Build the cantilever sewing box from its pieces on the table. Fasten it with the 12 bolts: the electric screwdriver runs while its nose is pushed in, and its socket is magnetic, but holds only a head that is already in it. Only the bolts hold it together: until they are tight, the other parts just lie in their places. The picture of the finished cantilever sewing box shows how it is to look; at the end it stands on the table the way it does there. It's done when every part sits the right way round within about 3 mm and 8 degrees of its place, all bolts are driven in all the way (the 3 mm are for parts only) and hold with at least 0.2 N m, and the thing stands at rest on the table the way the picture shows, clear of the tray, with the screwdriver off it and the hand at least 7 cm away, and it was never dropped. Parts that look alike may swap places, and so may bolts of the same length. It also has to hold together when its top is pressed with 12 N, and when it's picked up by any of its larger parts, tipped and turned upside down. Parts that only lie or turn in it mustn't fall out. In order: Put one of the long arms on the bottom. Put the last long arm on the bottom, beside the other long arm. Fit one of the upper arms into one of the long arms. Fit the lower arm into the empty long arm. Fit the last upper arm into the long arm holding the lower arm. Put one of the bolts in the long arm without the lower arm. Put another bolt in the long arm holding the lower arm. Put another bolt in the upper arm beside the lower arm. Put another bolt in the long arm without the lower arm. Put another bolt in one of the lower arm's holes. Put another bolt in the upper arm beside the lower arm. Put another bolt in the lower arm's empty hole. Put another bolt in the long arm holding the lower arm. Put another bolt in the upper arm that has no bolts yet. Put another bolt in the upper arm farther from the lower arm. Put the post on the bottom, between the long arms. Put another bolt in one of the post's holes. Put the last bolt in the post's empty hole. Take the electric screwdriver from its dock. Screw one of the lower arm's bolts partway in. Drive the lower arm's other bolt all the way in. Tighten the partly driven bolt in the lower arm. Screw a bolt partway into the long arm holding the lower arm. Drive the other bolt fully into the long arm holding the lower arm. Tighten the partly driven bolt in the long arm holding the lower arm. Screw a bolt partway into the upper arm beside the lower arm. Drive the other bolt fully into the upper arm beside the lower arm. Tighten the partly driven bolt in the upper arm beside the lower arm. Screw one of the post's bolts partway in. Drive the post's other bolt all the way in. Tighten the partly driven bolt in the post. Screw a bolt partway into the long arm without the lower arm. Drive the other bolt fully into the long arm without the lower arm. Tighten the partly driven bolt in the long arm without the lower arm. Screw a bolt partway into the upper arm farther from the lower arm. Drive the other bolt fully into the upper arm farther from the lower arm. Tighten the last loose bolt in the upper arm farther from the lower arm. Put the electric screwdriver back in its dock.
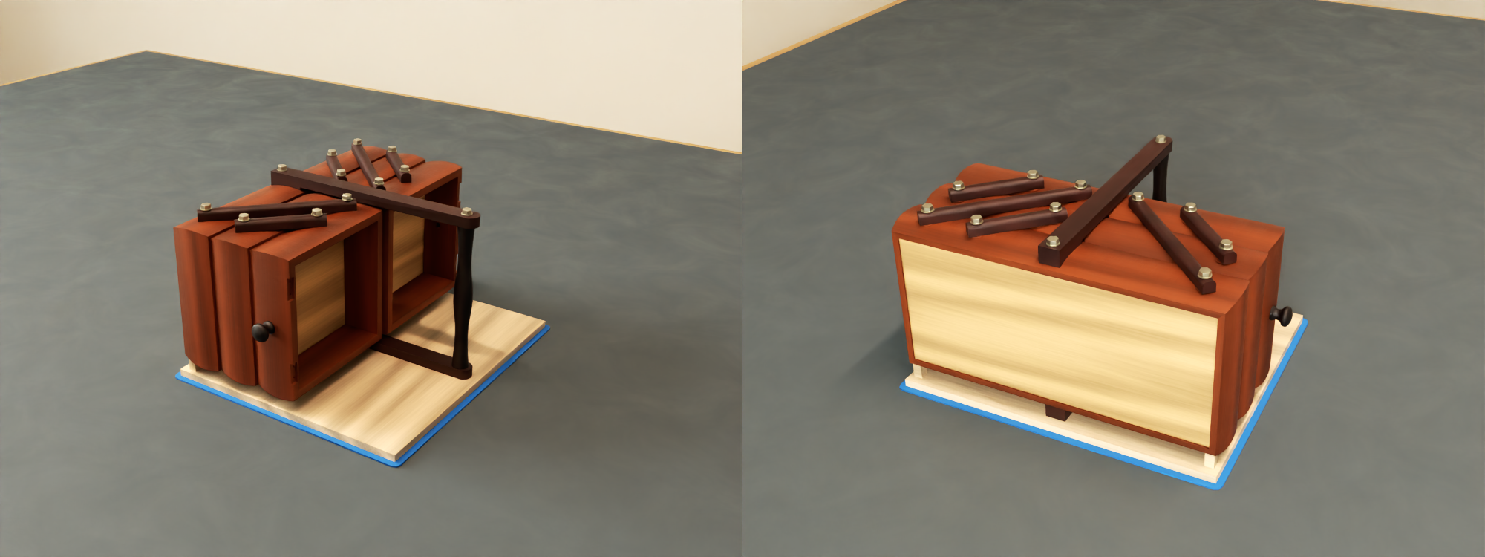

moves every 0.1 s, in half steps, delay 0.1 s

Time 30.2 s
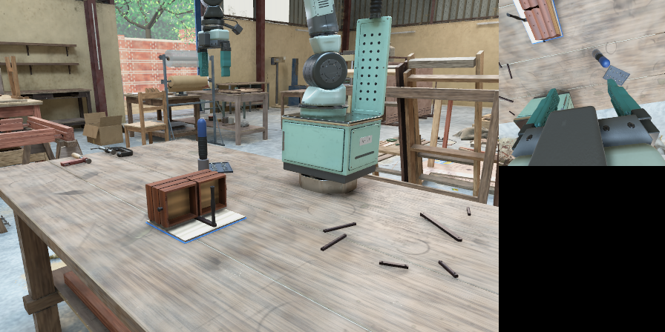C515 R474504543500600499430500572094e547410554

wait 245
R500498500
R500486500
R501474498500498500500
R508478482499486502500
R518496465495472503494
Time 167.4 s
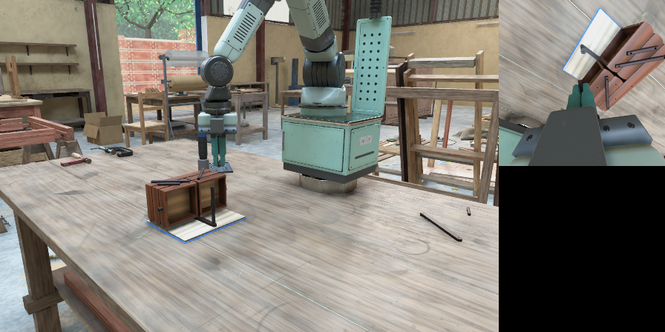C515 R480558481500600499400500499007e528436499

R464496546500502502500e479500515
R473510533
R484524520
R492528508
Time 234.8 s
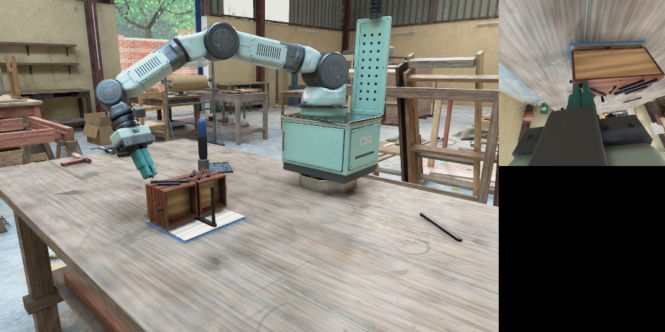C515 R437564475544585470556501583006e479480522

R500502500
R500504500
R500504500
R500504500
R500504500
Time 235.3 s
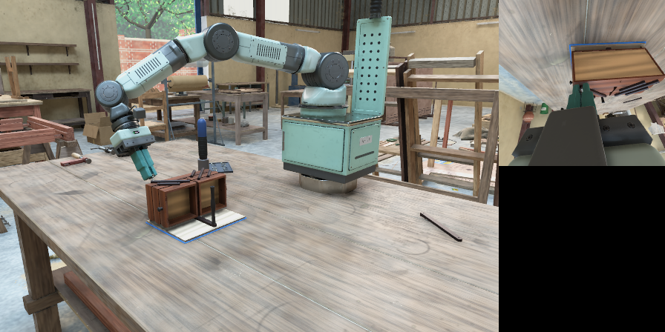C515 R437565475544584470556501583006e479480522

R500504500
R500504500
R500504500
hold
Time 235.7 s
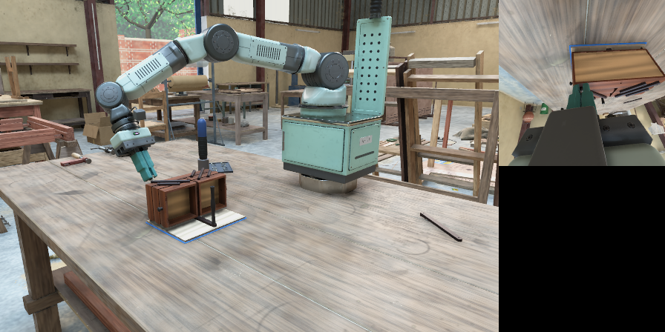C515 R437566475544585470556501583006e479481522

hold
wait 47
R500502500500500500506
hold
R500500500
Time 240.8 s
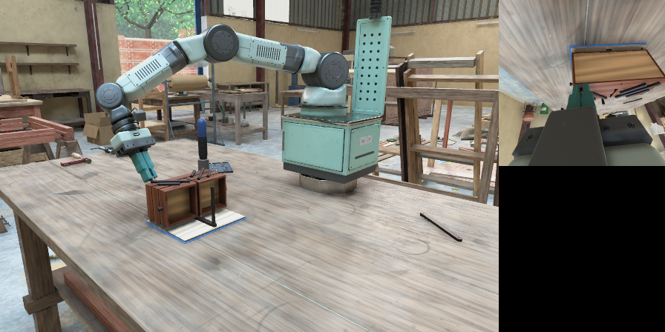C515 R437567475544585470556501583007e479481522

hold
R500498500
R500488500
R499472502
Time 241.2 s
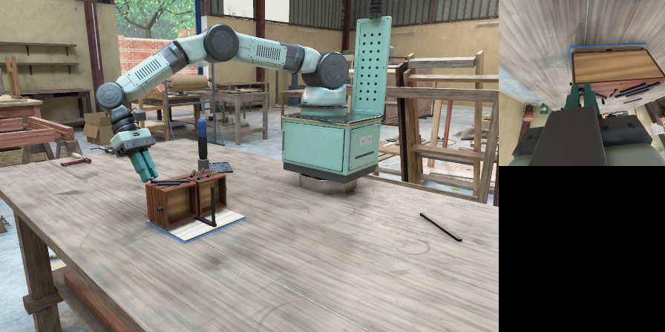C515 R437566475544584470556501583012e479481522

R497454515503500503500
R497440532508500508500
R494428551516500517500
R492426570522500523500
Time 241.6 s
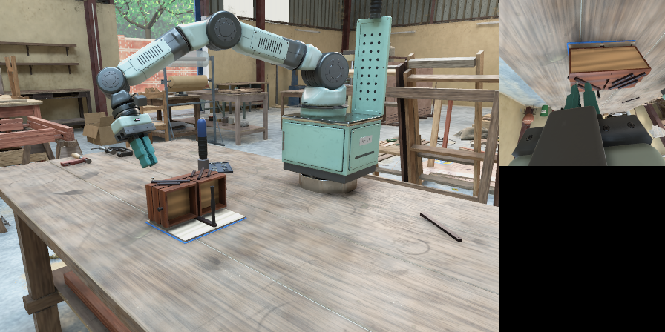C515 R437556479540587473556500583012e481473523

R493428580523500525500
R494430588525498527500
R497434591525496527500
R498436593527494526500
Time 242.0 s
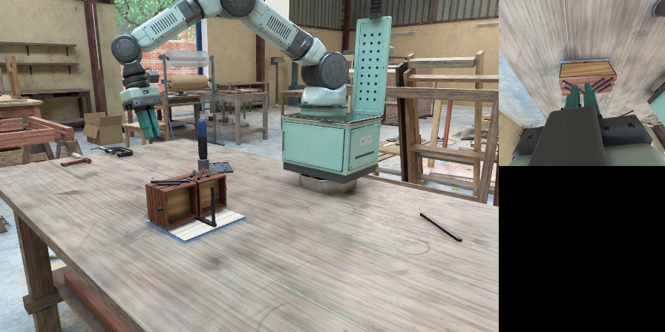C515 R435541497522597489556496583012e491451525

R501442597527492526500
R504450602528490524500
R507456605528486524500
R509460605526484523500
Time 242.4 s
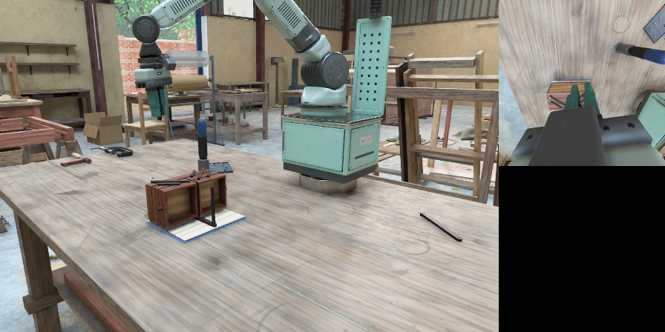C515 R436529518504600509552490585012e503436528

R511466606526480521500
R514472608525478519500
R518482609523474517500
R521492606520474514500
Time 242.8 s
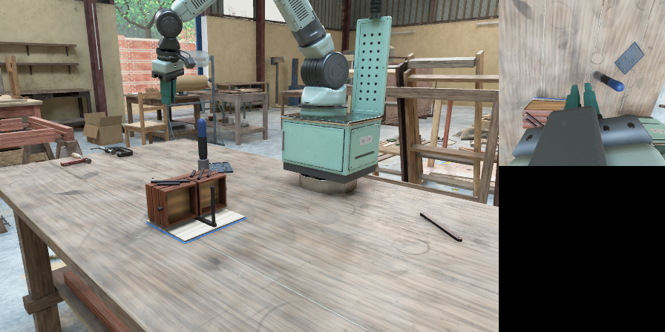C515 R438523540486596525541482589012e514425532

R525504605517474512500
R529512602515472511500
R533522601510470508500
R534532597506470507500
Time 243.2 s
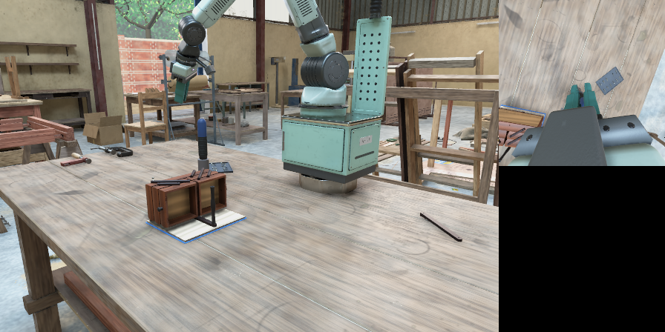C515 R444524562472591532524475594012e522419538

R536542590503472505500
R539548583501474504500
R539556577497474503500
R538564573492476502500
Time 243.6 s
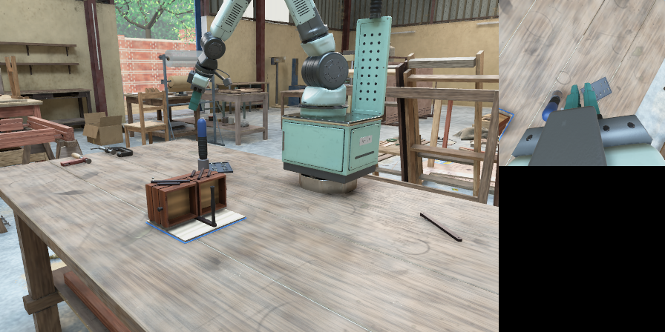C515 R451533581463589527506474596012e523418547

R539568567490478502500
R540570564490478502500
R539576560486480501500
R538578555484484502500e472544614
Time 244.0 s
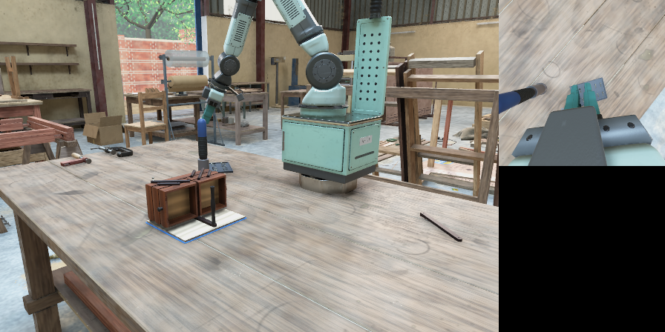C515 R459548595458590514490480597012e517421567

R537578551484486504500
R535578543484486504500
R532572540484488504500
R526564533486492501500
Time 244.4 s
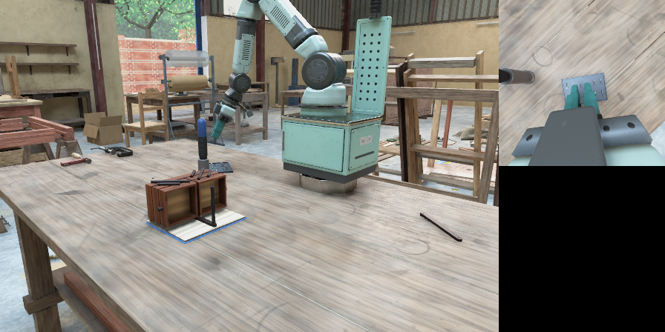C515 R467564605455589499480491598012e511432589

R521558528488494501500
R518556524490494502500
R514552517494496501500
R509546510496498501500
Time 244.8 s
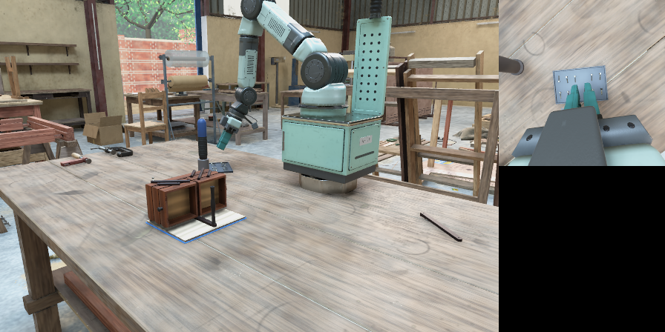C515 R471577611454588489475499597012e510443606

R503538505
R502532501
R500524500
R500516500
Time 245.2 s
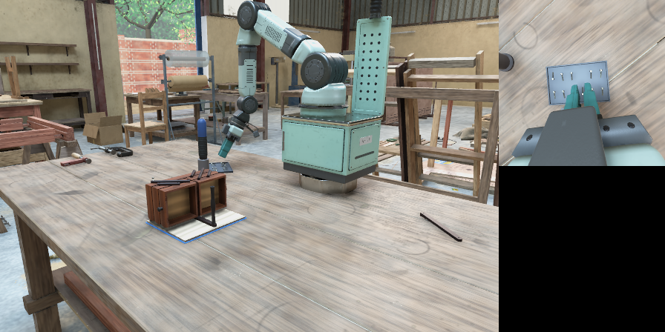C515 R472584612454588488474500597012e506451610

R500508500
hold
hold
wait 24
R500500500499500502500
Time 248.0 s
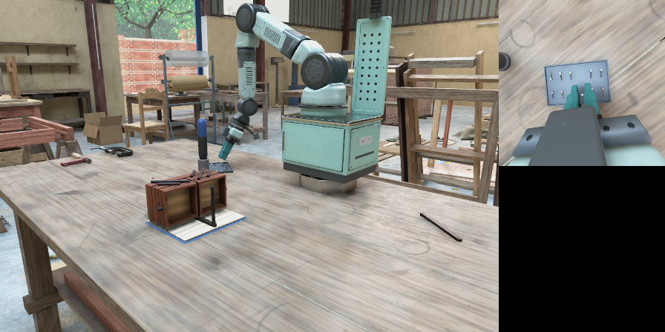C515 R472586612454588488474500597012e505453610

R500502500498502509500
R501506498497506515500
R501508498495510524500
R502508500495512530500
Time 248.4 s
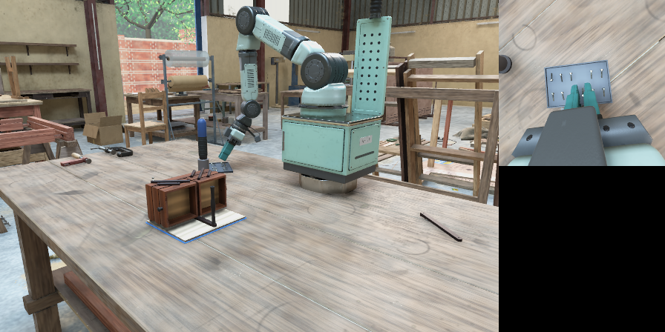C515 R472587611447584488477500597012e505455612

R504506501495512530500
R504506501494512528500
R502506500496510526500
R502508500496508519500
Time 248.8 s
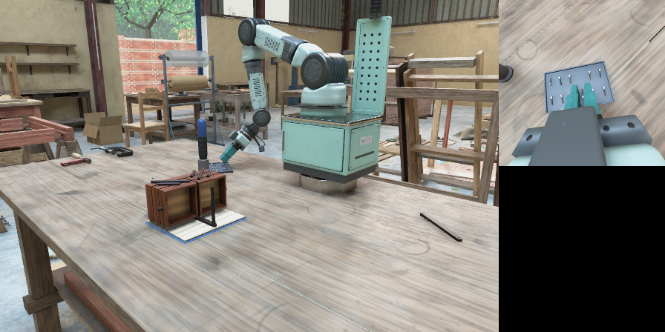C515 R473588612430571491486499599012e507464620

R502514500497506513500
R502516500498504509500
R500514500
R500510500
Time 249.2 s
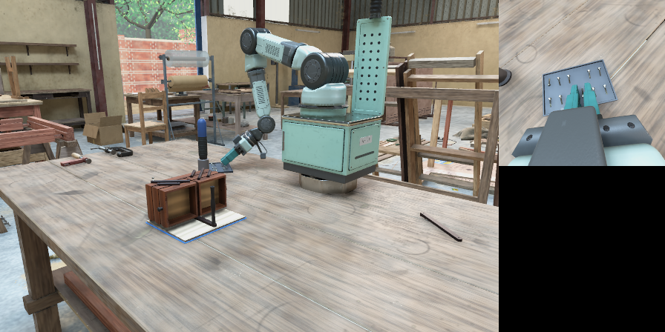C515 R473591611424564492490500599012e508472625

R498506500
R500504500
R500504500
R500502500500500500496
hold
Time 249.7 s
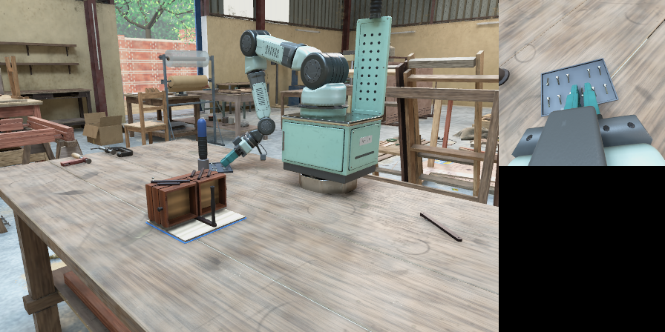C515 R473592612423564492490500599012e508474626

hold
R500502500500500498497
hold
hold
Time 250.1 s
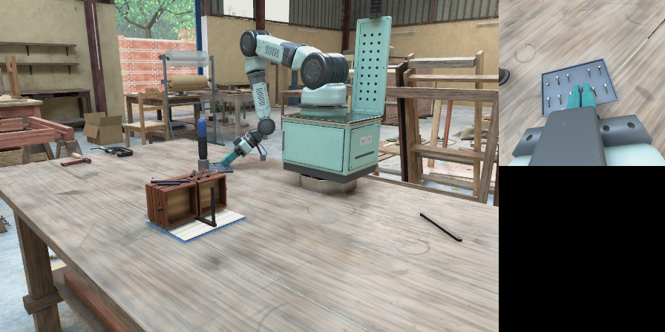C515 R473592611423564492490500599007e508474625

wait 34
R502500500
R500488500
R499472496501500498500
R500456484502500491500
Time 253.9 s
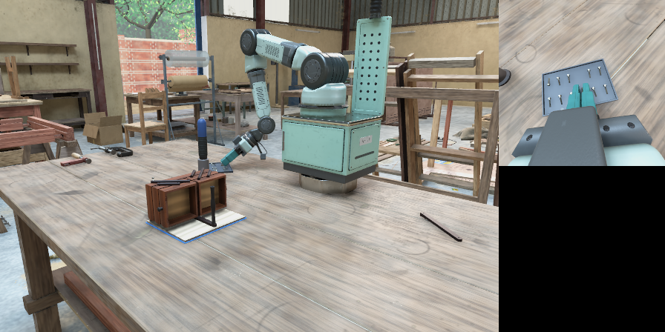C515 R473590611424564492490500599006e508473625

R504450464501502479500
R506454439502504465500
R509464418503508452500
R512466406504510448500
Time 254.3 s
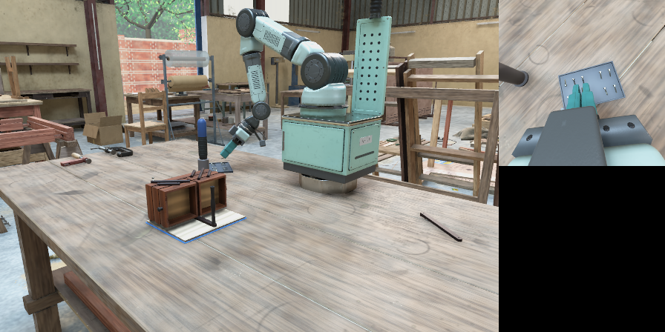C515 R474581602437577495492500600006e505457614

R517464401503512446500
R523466406502514448500
R526464403500516449500
R526460403498518449500
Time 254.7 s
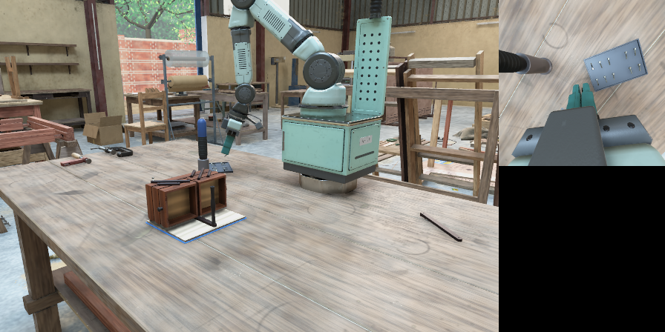C515 R478574582469595500501500600006e500438584

R526456401496520450500
R525454399492524450500
R522454402491526455500
R515454400489528455500
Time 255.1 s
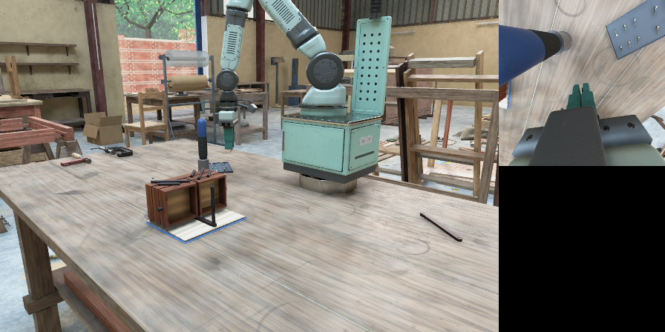C515 R483565562504600498517501598006e505428564

R504454396490530457500
R489458396486534460500
R477466396486534466500
R463474400487534472500
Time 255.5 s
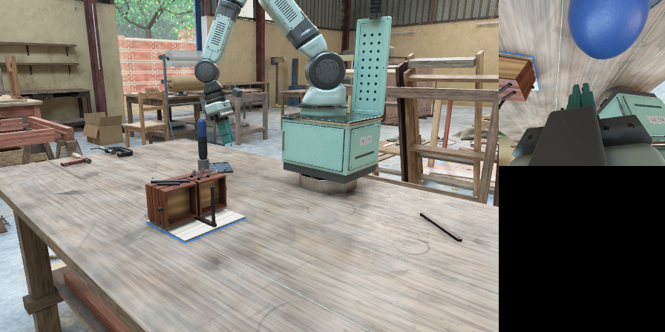C515 R483555540531594486539501592006e505428556

R454482404489532478500
R448490412490528484500
R446496422491524488500
R449502432494522493500
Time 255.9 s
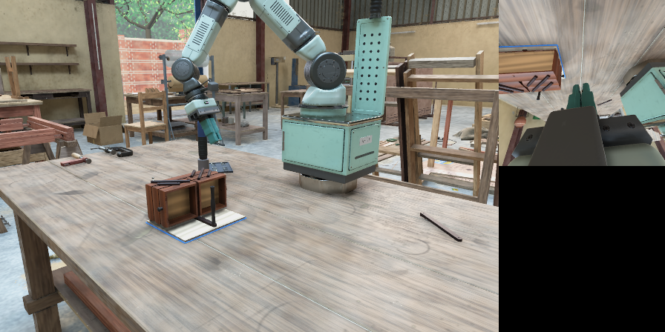C515 R474552521540587472558500582006e498434552

R452506439495520495500
R459512448495516497500
R465518459498512499500
R479528474498508499500
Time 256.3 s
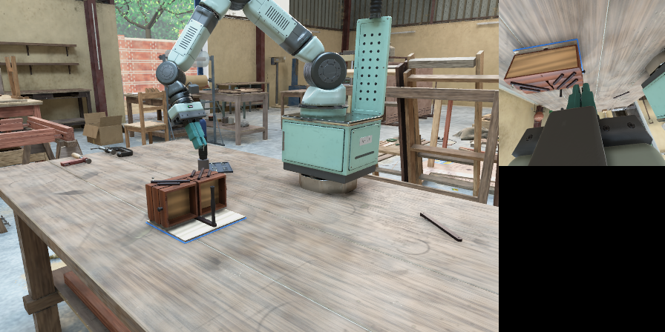C515 R465553509539585464568500573006e492441548

R491534490
R497534497
R500526498
R500520500
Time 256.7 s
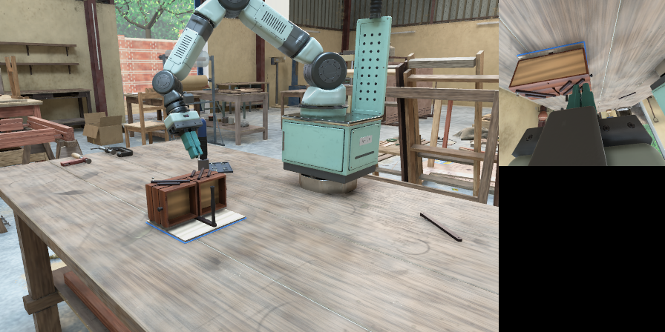C515 R463560506539584462570500572006e488446547

R500512500
hold
R500502500
hold
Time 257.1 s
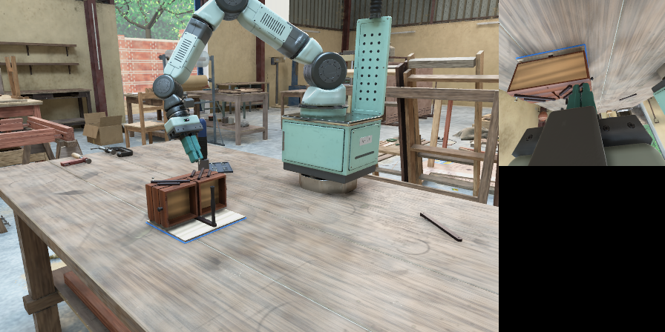C515 R463562506538584462570500572006e487448547

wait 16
R502500500
R505504497
R507506494
R508506492
R508506492
R509506494
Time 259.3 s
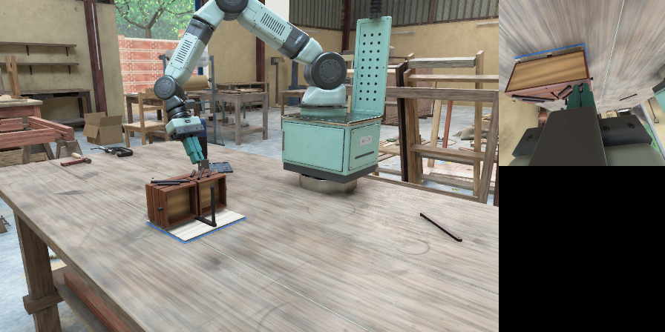C515 R464563505538584462570500572006e487448546

R507506494
R503506497
hold
R500504500
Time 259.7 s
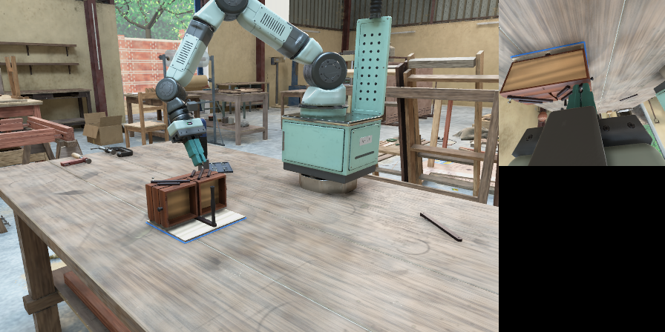C515 R465564504538584462570500572006e487449546

hold
R500504500
hold
R498502500
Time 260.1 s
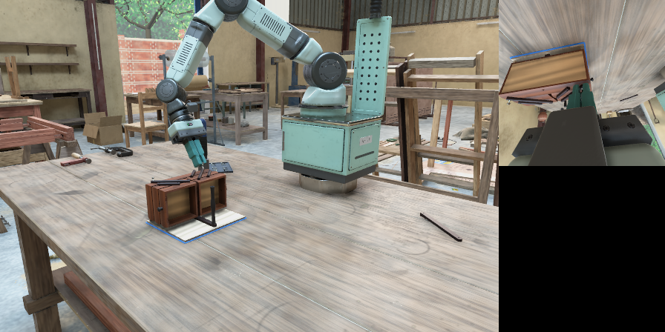C515 R465565504538584462570500572006e486449545

R498502500
R500504500
Re498502507
R500504500
